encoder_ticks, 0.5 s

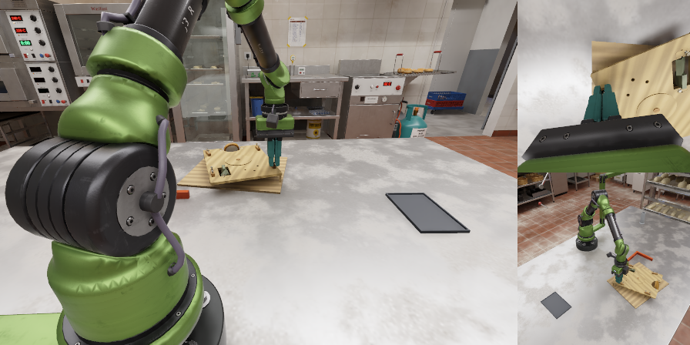R joints 20 38 -4 89 -14 61 -43, 441 -182 60, 1 0 -100, -4 100 0, 6. Camera -174 -122 314, 90 -2 -43, -3 -100 -1
2272,2479,2006,3066,1892,2744,1559,6

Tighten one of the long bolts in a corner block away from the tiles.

2175,2489,1877,3066,1989,2755,2032,3
